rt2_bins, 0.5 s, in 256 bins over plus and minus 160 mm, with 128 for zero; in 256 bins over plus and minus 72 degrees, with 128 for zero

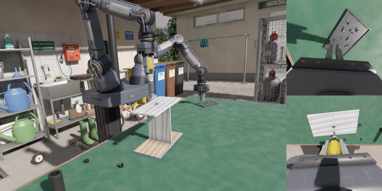R 422 -218 357, 0 0 -100, 9 -100 0, 33. L 402 479 39, 0 -3 -100, 100 5 0, 10. Base. Camera 929 -908 436, -61 76 -23, 79 61 -7

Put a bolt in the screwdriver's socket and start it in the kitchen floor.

0 128 128 124 128 128 128 255 128 128 128 128 128 128 232 128 128 128
